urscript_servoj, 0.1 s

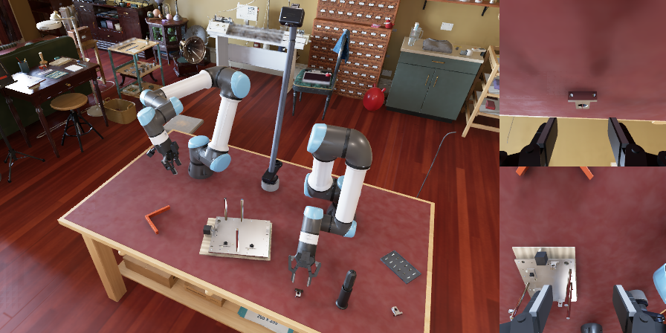R joints -19 -21 112 79 74 -130, 395 -325 302, -12 32 -94, -94 -34 0, 62. L joints -8 25 147 215 91 1, 543 357 56, 69 11 -72, -16 99 0, 53. Camera 1371 488 1252, -72 -33 -61, -42 91 2
servoj([-0.3266, -0.3593, 1.9578, 1.3702, 1.2999, -2.2749]) # right
rq_move(69) # right
servoj([-0.1362, 0.4318, 2.5689, 3.7552, 1.5870, 0.0134]) # left
rq_move(97) # left

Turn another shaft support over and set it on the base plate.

servoj([-0.3267, -0.3602, 1.9582, 1.3707, 1.2997, -2.2749]) # right
servoj([-0.1370, 0.2865, 2.5091, 3.4221, 1.5841, 0.0144]) # left
rq_move(115) # left
